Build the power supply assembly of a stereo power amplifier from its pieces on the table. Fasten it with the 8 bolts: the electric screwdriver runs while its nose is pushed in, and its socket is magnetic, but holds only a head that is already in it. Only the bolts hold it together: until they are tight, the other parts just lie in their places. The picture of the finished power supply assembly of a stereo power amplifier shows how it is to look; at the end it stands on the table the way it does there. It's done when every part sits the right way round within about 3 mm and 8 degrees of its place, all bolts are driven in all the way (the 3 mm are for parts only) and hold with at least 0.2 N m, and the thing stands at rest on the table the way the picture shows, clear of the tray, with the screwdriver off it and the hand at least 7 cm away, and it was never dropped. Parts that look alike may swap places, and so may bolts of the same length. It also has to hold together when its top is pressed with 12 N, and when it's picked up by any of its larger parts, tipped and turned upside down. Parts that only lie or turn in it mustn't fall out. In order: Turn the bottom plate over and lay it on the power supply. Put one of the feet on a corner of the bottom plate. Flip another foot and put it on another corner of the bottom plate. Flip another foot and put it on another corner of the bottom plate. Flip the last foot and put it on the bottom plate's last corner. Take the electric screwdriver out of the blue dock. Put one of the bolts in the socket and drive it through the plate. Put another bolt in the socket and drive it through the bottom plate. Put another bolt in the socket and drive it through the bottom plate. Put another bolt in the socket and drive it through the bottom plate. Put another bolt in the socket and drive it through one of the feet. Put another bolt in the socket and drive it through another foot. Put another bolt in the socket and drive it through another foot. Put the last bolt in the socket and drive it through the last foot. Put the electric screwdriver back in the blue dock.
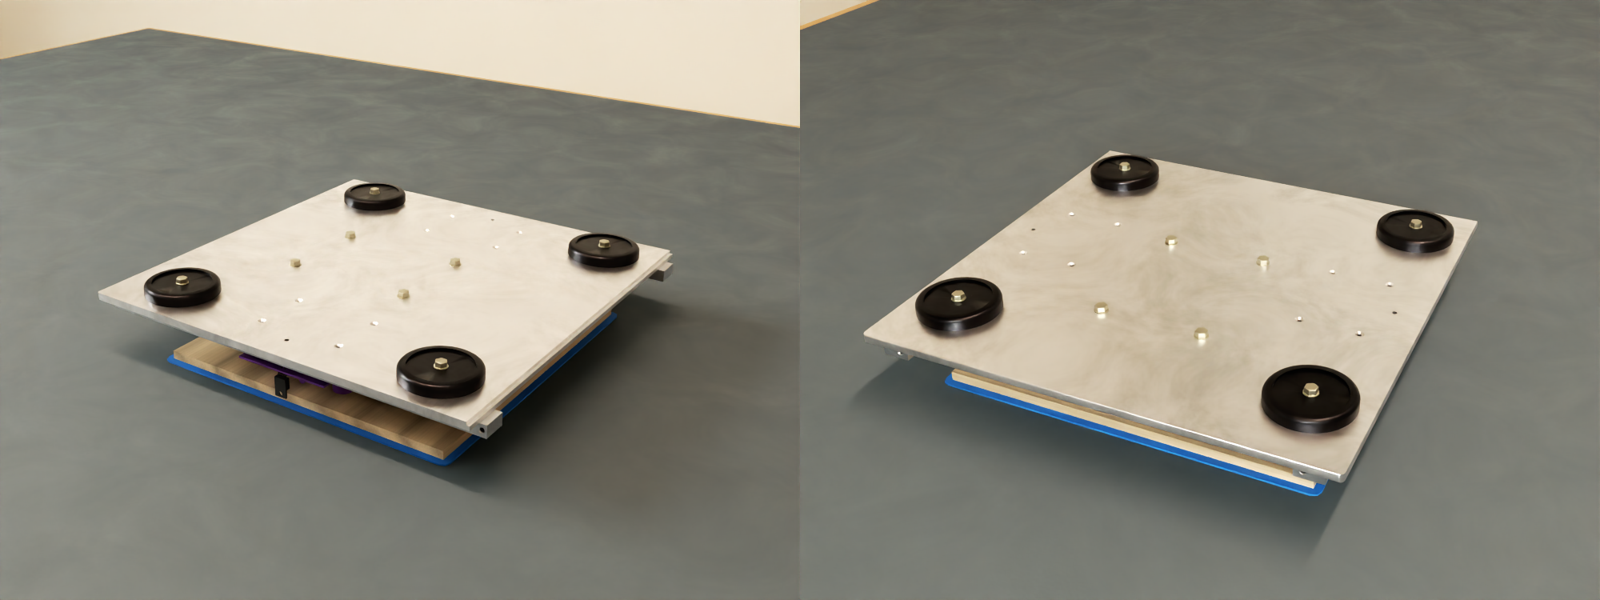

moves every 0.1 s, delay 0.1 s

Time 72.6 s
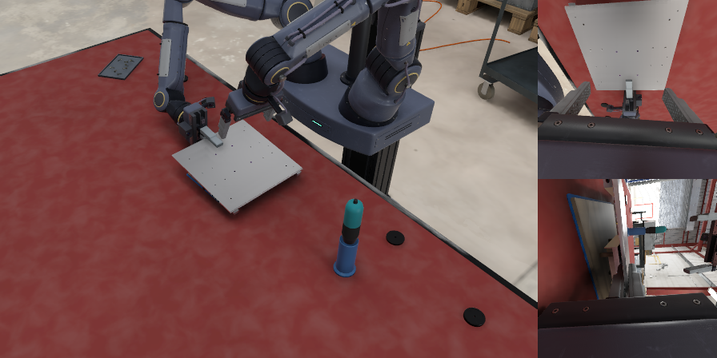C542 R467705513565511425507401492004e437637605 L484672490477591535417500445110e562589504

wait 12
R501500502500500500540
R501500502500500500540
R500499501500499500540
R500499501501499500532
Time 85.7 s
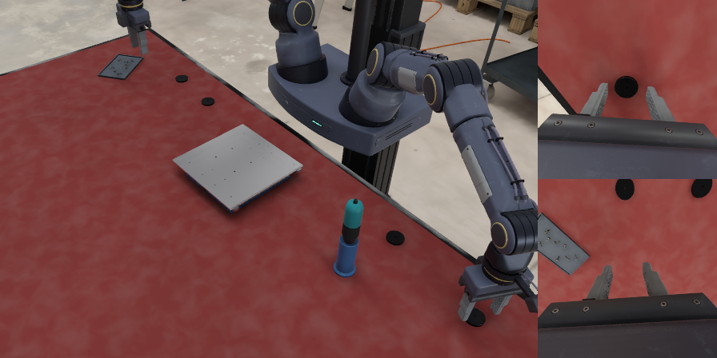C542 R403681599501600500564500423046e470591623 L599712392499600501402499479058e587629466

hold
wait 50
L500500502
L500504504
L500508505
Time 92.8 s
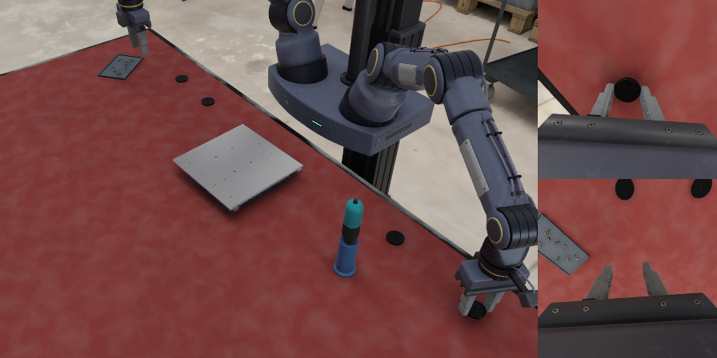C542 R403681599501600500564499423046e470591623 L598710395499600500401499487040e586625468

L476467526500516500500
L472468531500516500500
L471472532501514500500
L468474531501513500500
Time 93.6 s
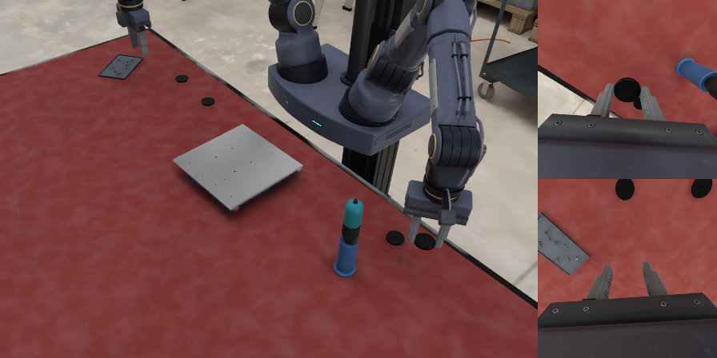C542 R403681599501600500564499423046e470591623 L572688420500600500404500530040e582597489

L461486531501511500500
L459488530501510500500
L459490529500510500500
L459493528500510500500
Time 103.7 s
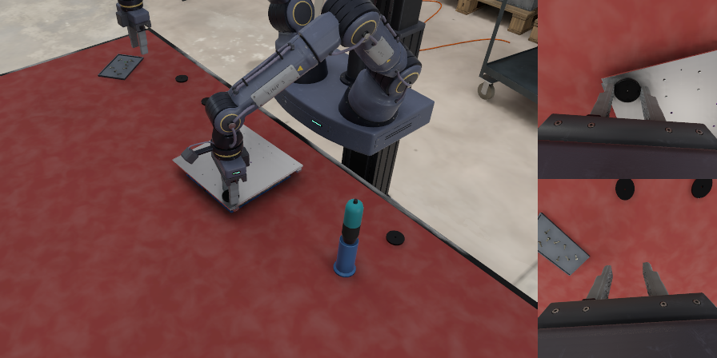C542 R403681599501600500564499423046e470591623 L476707469500600500462500592040e538607493

hold
L501499501
hold
L501496500
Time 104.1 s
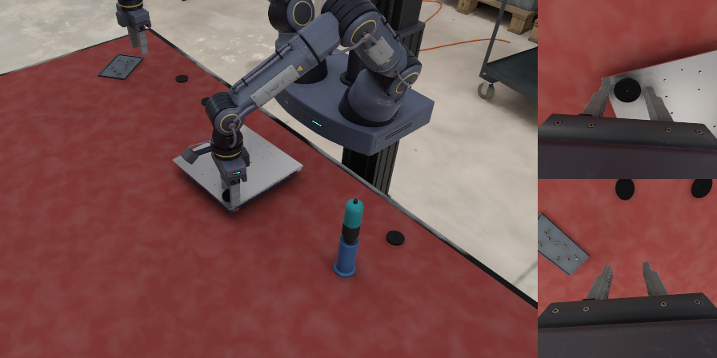C542 R402681599501600500564499423046e470591623 L476707469500600500462500592054e538607493

L501489499
L504483499500498500504
L510482499500493500500
L521484496500488500500
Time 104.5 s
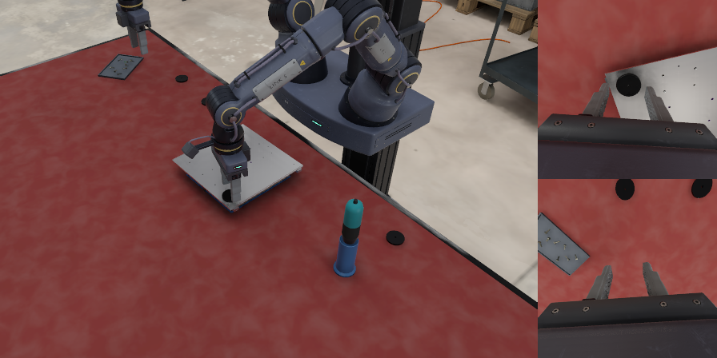C542 R402681599501600500564499423046e470591623 L477702469500600500459500591054e540605494

L536487492500486500500
L547491488500486500500
L550494488500488500500
L551497488500489500500
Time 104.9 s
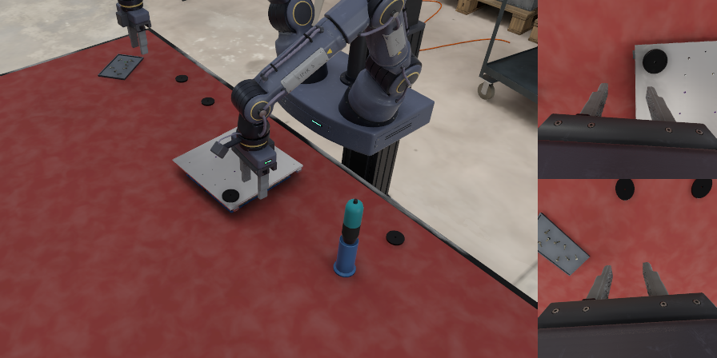C542 R403681599501600500564499423046e470591623 L493697465500600500442500581058e550598496

L549500488500490500500
L549501487500491500500
L550501487500491500500
L549502488500491500500
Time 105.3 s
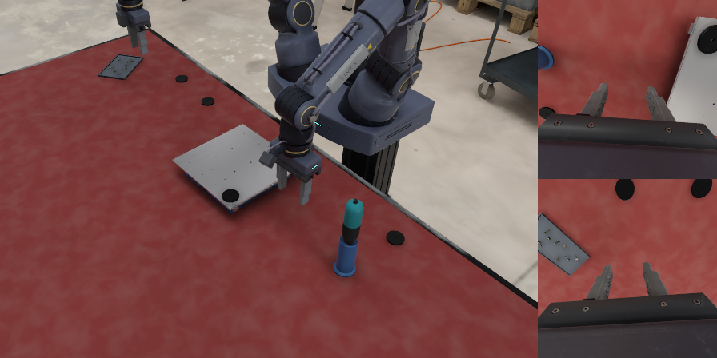C542 R403681599501600500564499423046e470591623 L514697459500600500430500572058e564593497

L549504489500492499500
L550506488500492499500
L550507487500491500500
L549507488500491500500
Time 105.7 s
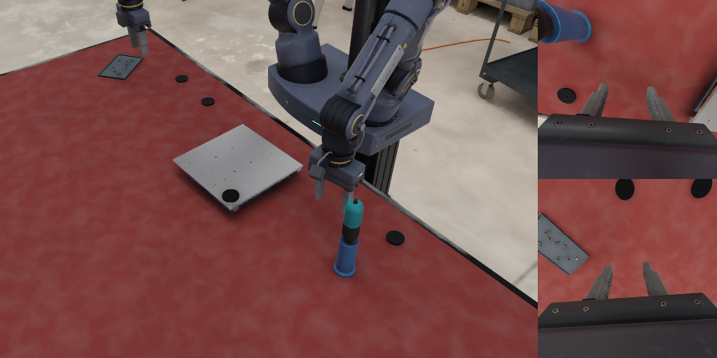C542 R403681599501600500564499423046e470591623 L536699454500600500422500562058e574590499

L550508490500490500500
L549510491500490500500
L547512490500489500500
L543513490500488500500
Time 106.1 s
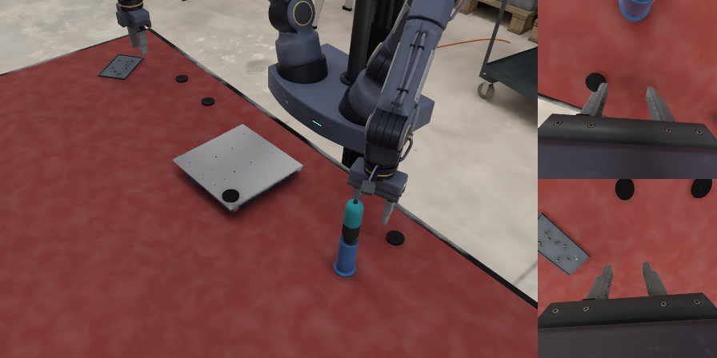C542 R403681599501600500564499423046e470591623 L557704449500600500413500550058e581590500

L534515492500488499500
L523514495499489499500
L512511497499492500500
L504507499500495500500
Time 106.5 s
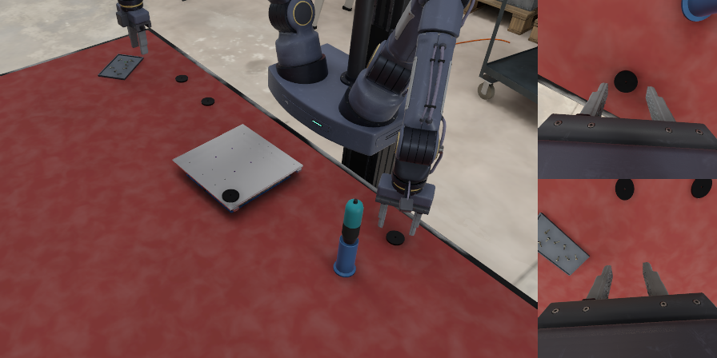C542 R403681599501600500564499423046e470591623 L570710446500600500406500534058e583592496

hold
hold
hold
hold
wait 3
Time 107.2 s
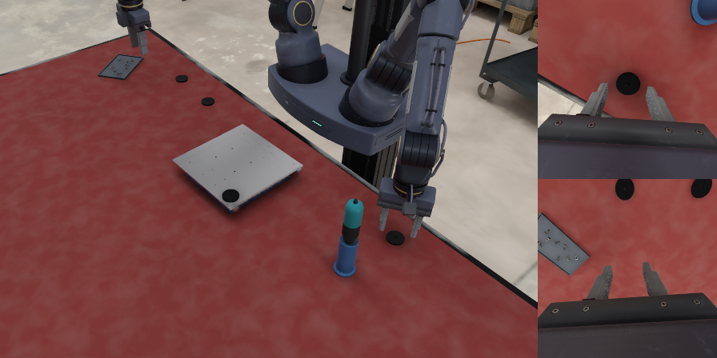C542 R403681599501600500564499423046e470591623 L570711445500600500405500531058e583593495

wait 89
L501501501
L500507500
L500512500
L500513500
L501510500
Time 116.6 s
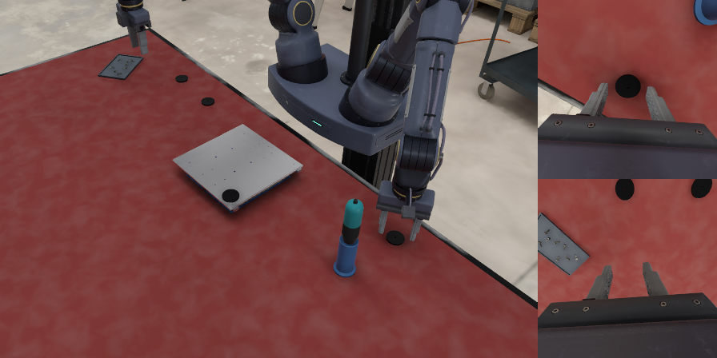C542 R403681599501600500564499423046e470591623 L570714445500600500405500531058e582595493

L501505500
L501501500
hold
L500499501500500500460
L500499501500500500460
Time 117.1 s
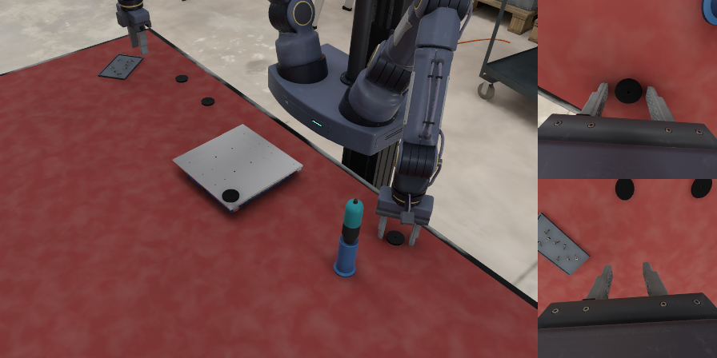C542 R403681599501600500564499423046e470591623 L570717445500600500405500531058e581596491

L501499500500500500460
hold
L501500501500500500460
L500500501500500500490
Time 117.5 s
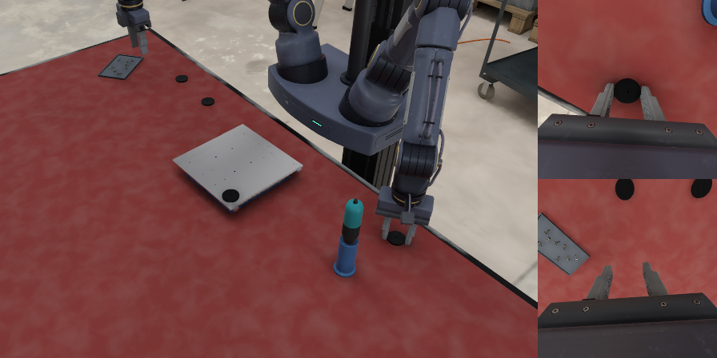C542 R403681599501600500564499423046e470591623 L570717445500600500405500531040e581596491

R501499501499500500512 L500498501500500501490
R502499500498501498500 L500492501500500501490
R503499498496503495500 L499485502502501503500
R505498494494506492500 L495482505506504507500
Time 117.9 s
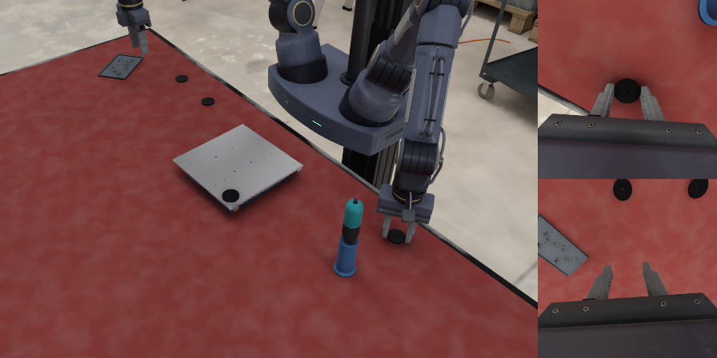C542 R403681598503600498563496422046e470591623 L570715445499600501405499532040e582595492

R510496489492508490500 L490481508509507510500
R515494482491508488500 L483478510509508512500
R519492477491508487500 L477475513509508514500
R522490472491508487500 L471473517510508514500
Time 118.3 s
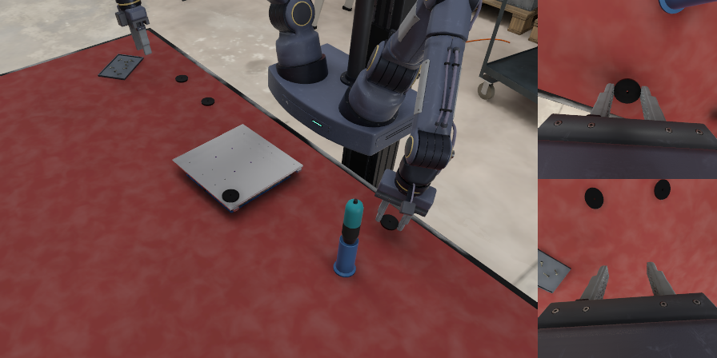C542 R408679592518597485551477417058e467593623 L564706449484598514410480540040e586594495

R525488466491509486500 L465470520510508514500
R526487463492508486500 L462470521509507514500
R528486460492508485500 L459469523508507515500
R529486458492508485500 L460469525508507515500
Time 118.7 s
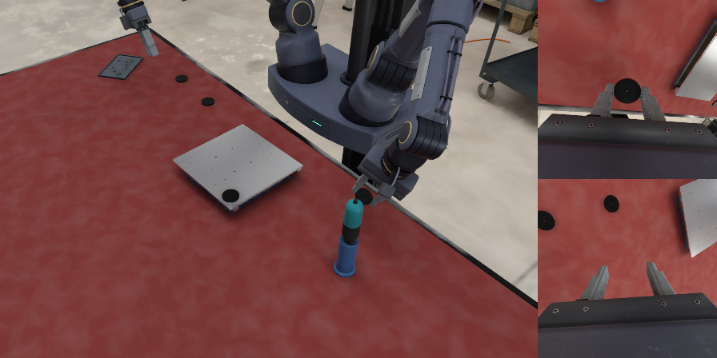C542 R419674577535589470534458416058e467594622 L548693457467590530422456545040e588592497

R529485456493507485500 L459470526507506514500
R529484456494506486500 L458472525507506514500
R528483455494506486500 L456473524507506514500
R528482457494506486500 L457473523506505514500
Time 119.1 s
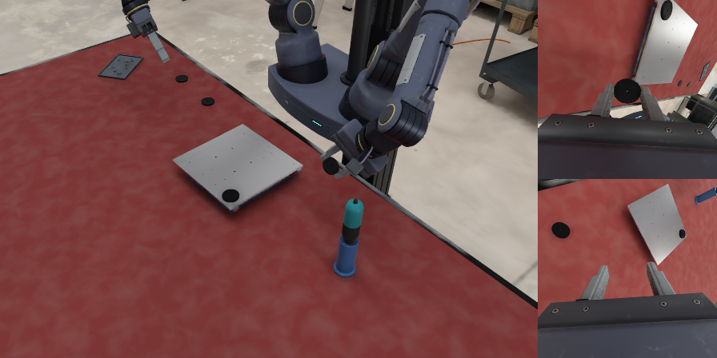C542 R431667557549576457514445418058e466594619 L530681468453577542438436546040e588591500

R529482456494506485500 L456472524506505514500
R529483457494505485500 L457473523506504514500
R530484457494505485500 L456473523505504515500
R530483458495505485500 L457474524505504515500
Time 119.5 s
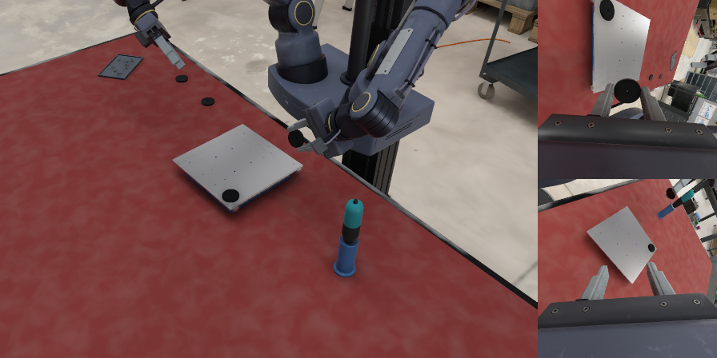C542 R443660538561560447494437422058e465595614 L510669478441562552456421544040e586591499

R530482459495505484500e499502485 L457475525506504516500
R528483461495504484500 L458475522506503517500e494507487
R527484463495504483500 L460474520505503518500
R526485464495504483500 L464476519505503518500
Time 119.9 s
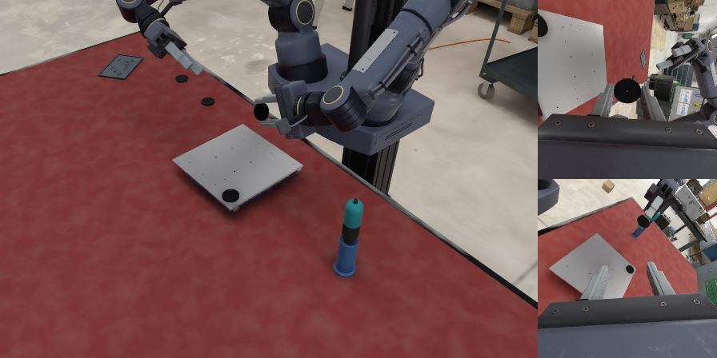C542 R456653520569540440474436428058e465596608 L491658488432542561480410539040e584592496

R524487466495503483500 L468479518505502518500
R522489469495502482500 L473481516505502518500
R518491475496502483500 L480484512505501517500
R514493484496502485500 L487488507505500516500
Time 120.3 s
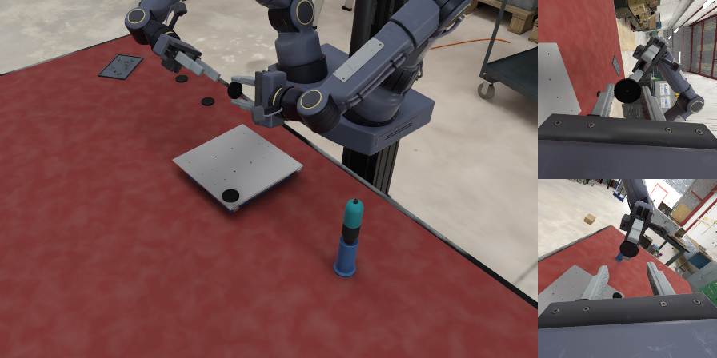C542 R466648505574517435455441433058e462601602 L478649495427518566506405532040e580597490

R510494490496501487500 L492492505504500513500
R505496495498500491500 L497495502502500509500
R503498499499500494500 L500497502501500506500
R502499501 L501499501501500503500
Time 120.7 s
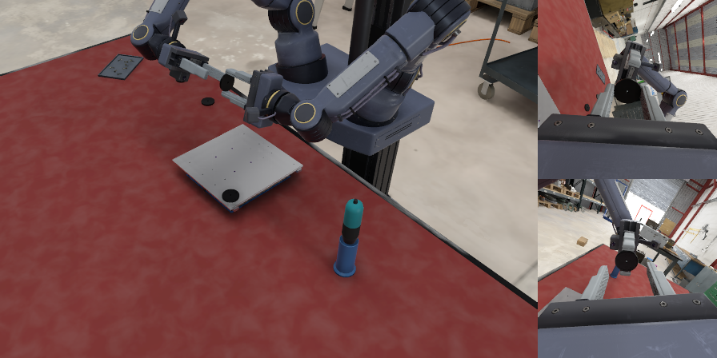C542 R469646500575501434444447436058e459605599 L475646496425502566522406528040e578601485

R501499501
hold
hold
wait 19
R505500499
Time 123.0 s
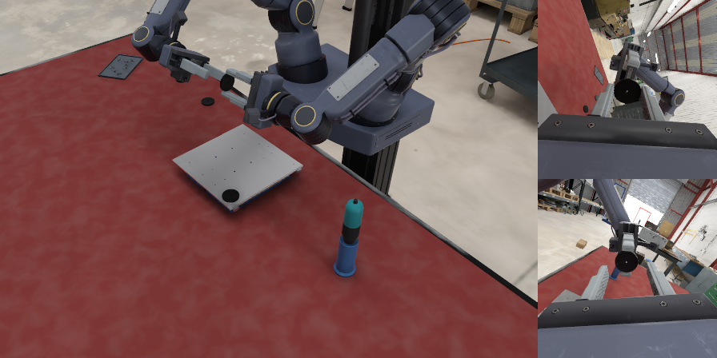C542 R470646500575500434444448436058e458605598 L475646496425500566524407527040e578602484

R511500495499501499500
R513500492
R512500492
R509499493
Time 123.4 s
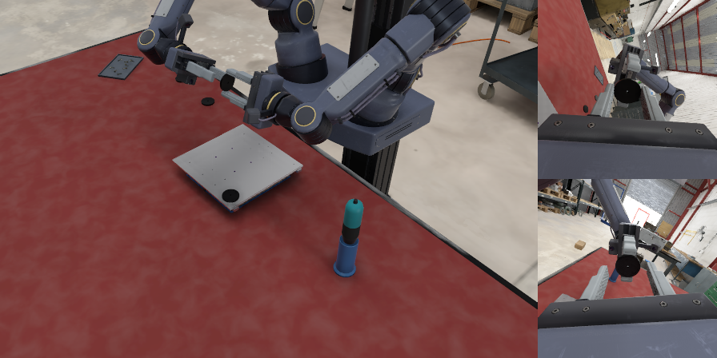C542 R474646498574499433443448437058e459605597 L475646496425500566524407527040e578602484

R506499495
R503499498
hold
R500499501500500500460
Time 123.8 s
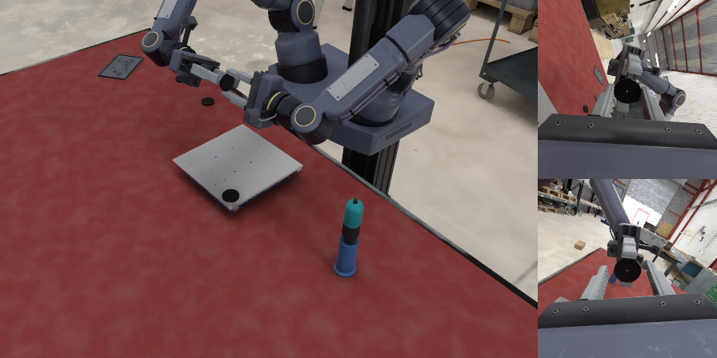C542 R476646495574499433443448437058e459605596 L475646496425500566524407527040e578602484

R500499501500500500460
R500500501500500500460
R501500501500500500460
R500499501500500500460
hold
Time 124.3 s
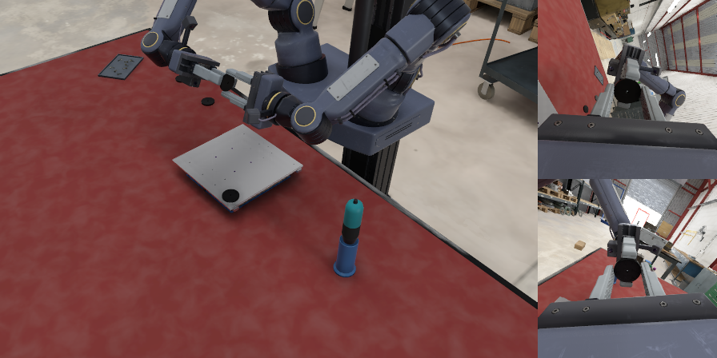C542 R476646495574499433443448437040e459605596 L475646496425500566524407527040e578602484

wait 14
L501499502500501500518
hold
hold
hold
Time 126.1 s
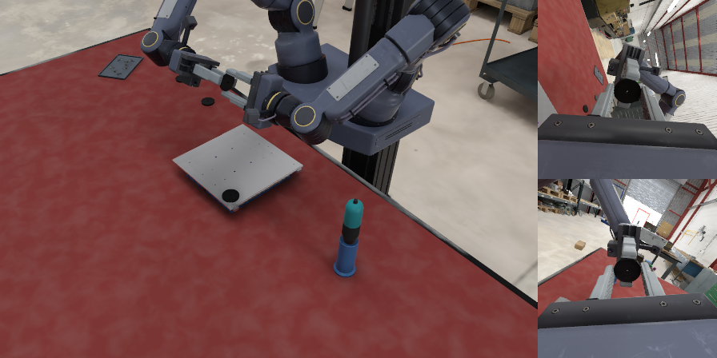C542 R476646495574499433443448437040e459605596 L475646496425500566524407527040e578602484

hold
hold
hold
hold
R500500503500500501500 L503500498
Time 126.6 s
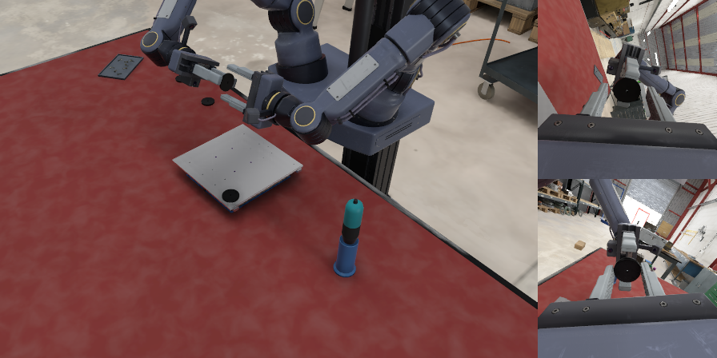C542 R476646495574499433443448437040e459605596 L475646496425500567524407526058e578602484

R496502505501500502500 L508500492
R493505506503500505500 L516501486499500499500
R493508505506500509500 L524503480497500498500
R493511504508499513500 L528506478493500496500
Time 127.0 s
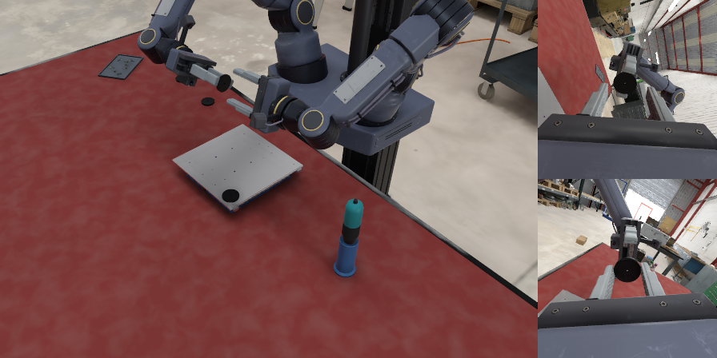C542 R473648497574505433445447435040e460605597 L480647491425501567523407527058e580602484

R492514504509499515500 L528509479489500493500
R492516504509499515500 L525511482486501490500
R491518504509499515500 L524513483484501489500
R490519504510499515500 L524515483484501489500
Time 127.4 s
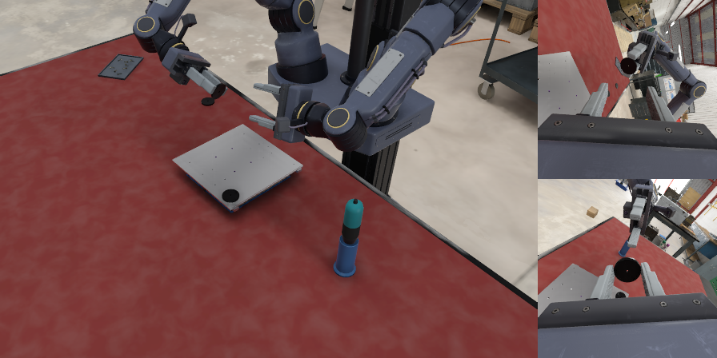C542 R470654498571530437458446427040e463601596 L491651482427521565512411543058e584598488

R489520503510499515500 L525516481485501489500
R489521503509499515500 L525516479485502489500
R489523502509499515500 L526517479485503489500
R490524501510498515500 L527517480485502489500
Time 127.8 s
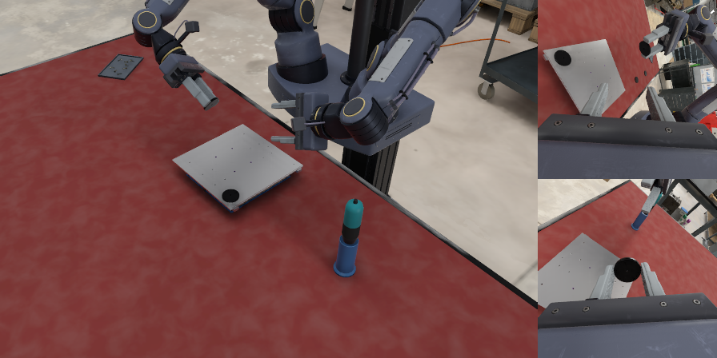C542 R465664499563554444472449419040e467600593 L502658473434547558500422563058e586595492

R490524501510498515500e512501481 L528516479485502489500
R489523502510498515500 L527515480485503489500
R488523502510498515500 L526515482485503488500
R488524502510498515500 L525516482485503488500
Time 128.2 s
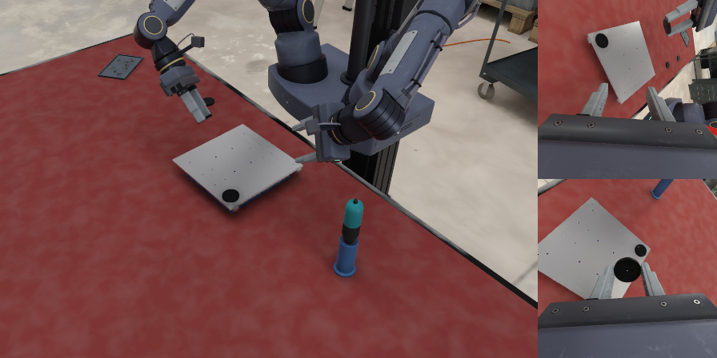C542 R460675499550575456485458411040e472600586 L514666463446570547491439579058e587594495

R490524502510498514500 L524516482486504488500
R490525502511497514500 L524515481486504488500
R490524502511497515500 L522514482486504488500
R491523502511497515500 L521513484486504487500
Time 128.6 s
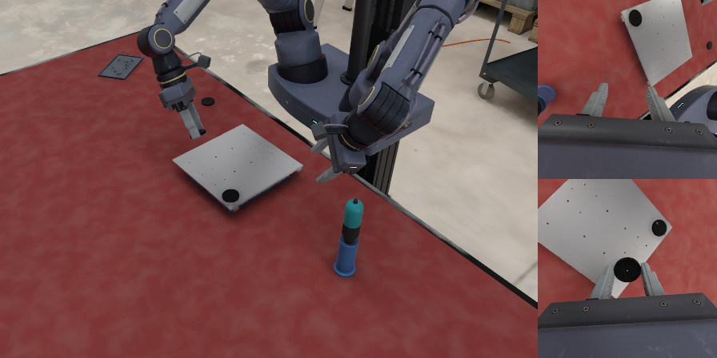C542 R455686500534590471497471404040e476603578 L525673455462586533486459590058e586592496

R492522501511497514500 L520511486486504487500
R492522501511497514500 L518508488486504487500
R492521502511497514500 L515506490487504487500
R492518502510497512500 L511504492488504488500
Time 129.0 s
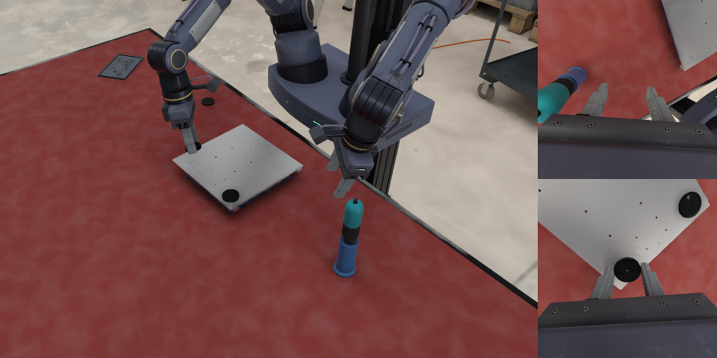C542 R452696500514598488506487401040e483607568 L533678448482597516486481597058e585591499

R493515502509498511500 L509503494489503489500
R495514503506498508500 L506501496491503491500
R498513502503499504500 L503500499494502493500
R500511502 L501500501496501496500
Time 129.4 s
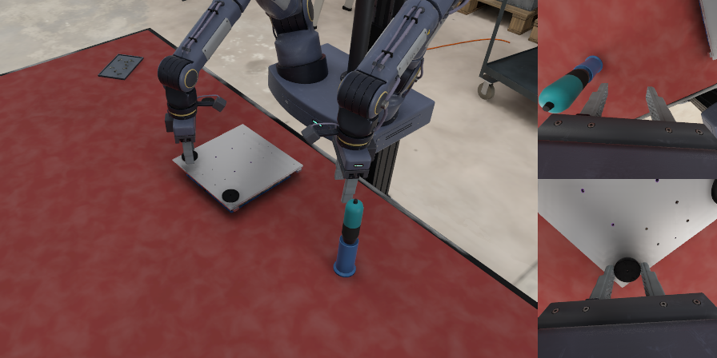C542 R449703500501600500510500400040e488612560 L536679446497600502489497599058e584590500

R500505501
L501499501
hold
hold
hold
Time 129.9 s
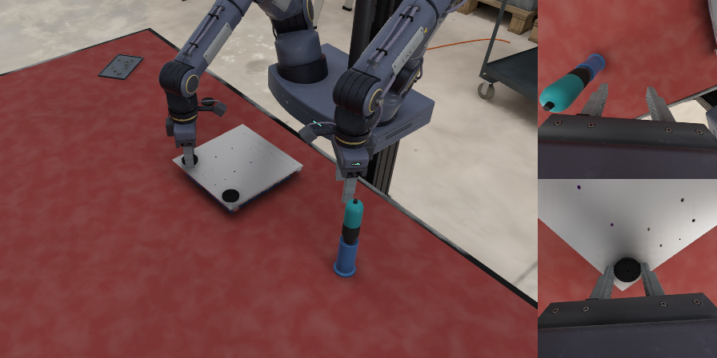C542 R449705500500600501510501400040e488613559 L537680445499600500490500599058e583589501

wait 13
R500500500
R500501500
R500502500
R500502501
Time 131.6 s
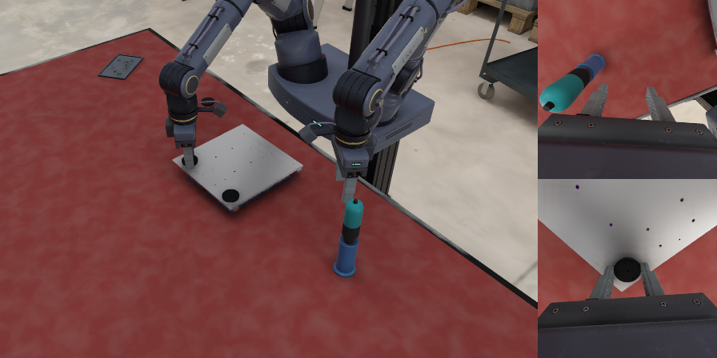C542 R449706500500600501510501400040e488614559 L537680445499600500490500599058e583589501

R500502502
R500501502
hold
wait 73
R500500501500500500514 L499499502500501499500
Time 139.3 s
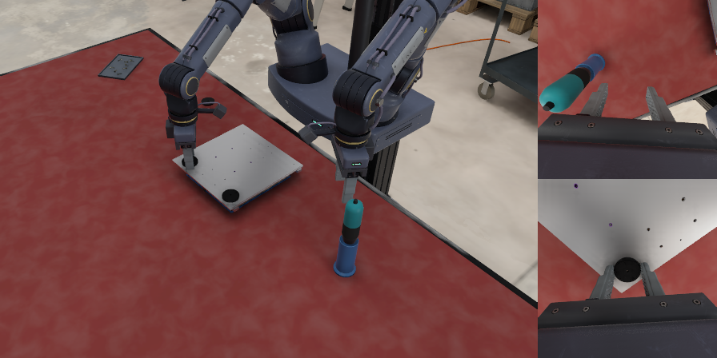C542 R449707500500600500510500400040e488614559 L537680445499600500490500599058e583589501

L498499505
R500497501500500500518 L495499509500502500500
R500489502 L492500513
R499481508 L487501517500502500500
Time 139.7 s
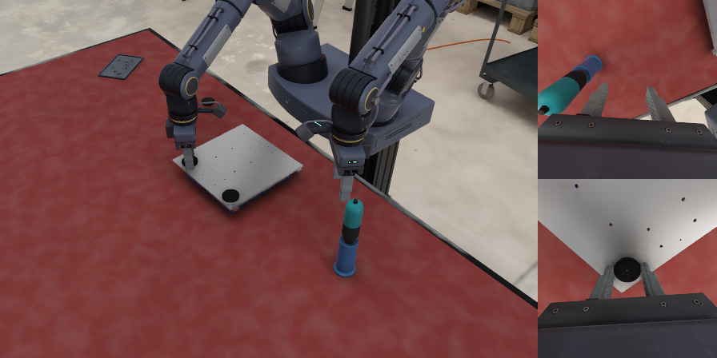C542 R449706500501600501510501400047e488614559 L535680448500600500492500600058e583589501

R497479519499501500500 L483501520500502500500
R495483532500502500500 L481502523500502500500
R492489544 L481503524500502500500
R491493551500501500500 L480503525
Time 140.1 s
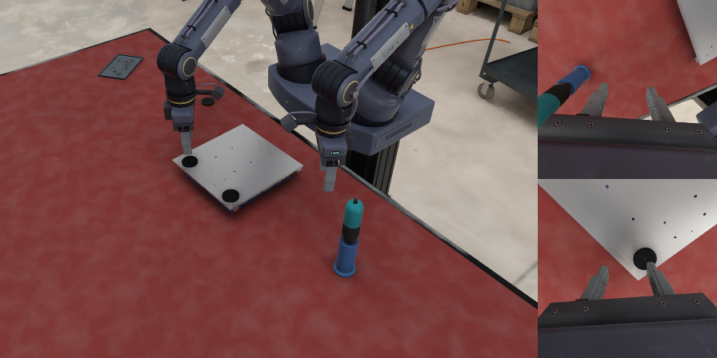C542 R447699510500600500508500400058e488606565 L528681456500600500495500600058e582588502

R490494554 L479502526500502500500
R491495554500501500500 L479501526
R492497552 L481502525500501500500
R491499551e499486527 L481502525500501500500
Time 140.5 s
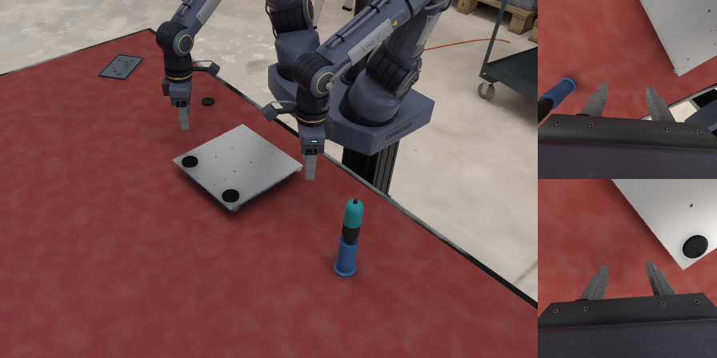C542 R443696533500600500507500400058e487595579 L519682467500600500497500600058e579588503

R490500552500501500500 L480502526500502500500
R490501552 L480502526
R490503553 L480502525500501501500
R492505552501501500500 L480502525500502501500
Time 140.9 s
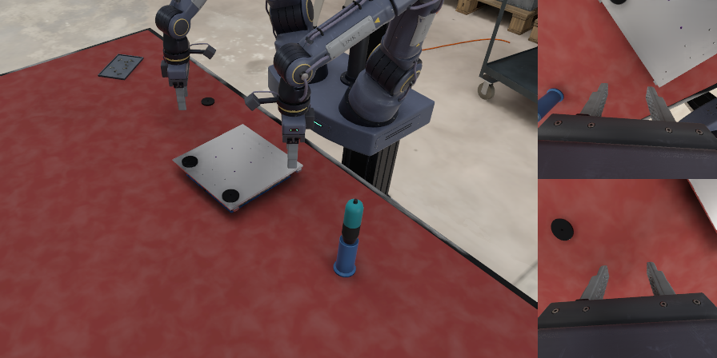C542 R438697555500600499506499400058e486589593 L510684478501600500499500600058e575588503

R494506553 L480503526
R494506552 L480504526500501500500
R491505552500501500500 L479504525500502500500
R489505554 L478503524
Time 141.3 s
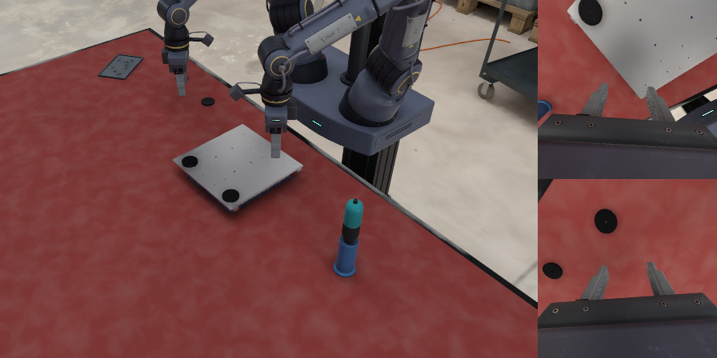C542 R435700577500600500505500400058e484586605 L501685489500600500501500600058e569589502

R489506555 L479503524500502500500
R491507552500501500500 L482502522
R492508551 L484501519500501500500
R492510547501501501500 L487500517500502501500
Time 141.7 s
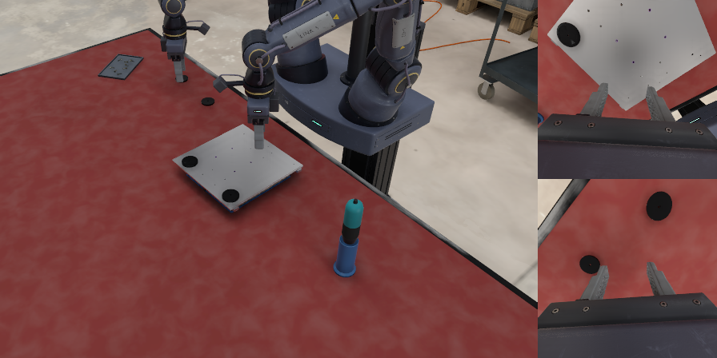C542 R430703601501600499503499400058e481586616 L492687498501600500504500600058e561590503

R494514539501501501500 L491500514500502501500
R496516530500501500500 L494501511500502500500
R497515518500501500500 L495501507
R499510508 L497500504500501500500
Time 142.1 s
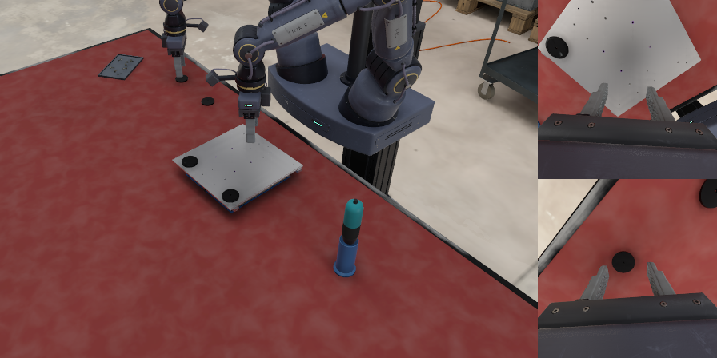C542 R427709616500600499502499400058e476588621 L488687504501600500507500600058e557591503

R500504503
R501500501
hold
hold
hold
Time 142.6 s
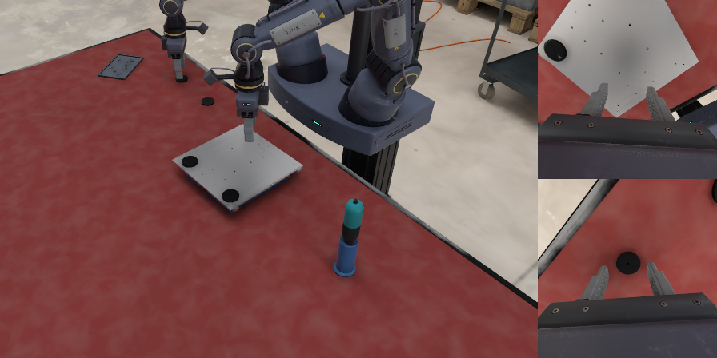C542 R427711618500600499502499400058e474589621 L487687505501600500507500600058e556591504

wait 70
R501501500
R501507500
R501512499
R501512499
